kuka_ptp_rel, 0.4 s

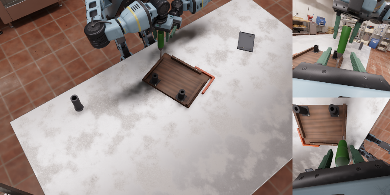R joints 125 33 -80 116 -86 96 -39, 442 -100 978, 8 5 -100, -84 -54 -10, 54. L joints 100 38 -105 136 -36 -45 -84, 406 -41 944, 54 -84 -2, -84 -54 -4, 60. Torso joints 369. Base. Camera 1117 -696 1961, -39 29 -88, 59 81 1

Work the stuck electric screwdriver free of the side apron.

R: PTP_REL {A1 -0.01, A2 0.10, A3 0.02, A4 0.09, A5 0.02, A6 0.00, A7 -0.01}
L: PTP_REL {A1 0.06, A2 -0.49, A3 0.13, A4 -0.42, A5 0.24, A6 -0.03, A7 -0.01}
L: GRIP(63.1)
